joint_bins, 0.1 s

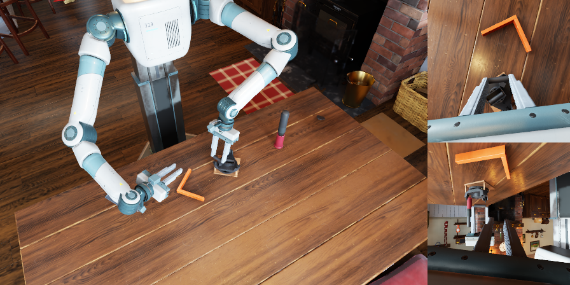R joints 47 36 -54 62 -53 95 86, 567 -183 183, -41 85 -32, -91 -39 14, 24. L joints 86 23 -116 104 74 -51 19, 559 24 128, 8 -22 -97, -93 -38 1, 48. Torso joints 823. Base. Camera 1318 -409 1220, -58 31 -75, 49 87 -2

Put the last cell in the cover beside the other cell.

128 128 128 128 128 128 128 48 128 126 128 123 134 119 144 88 128 128 128 128
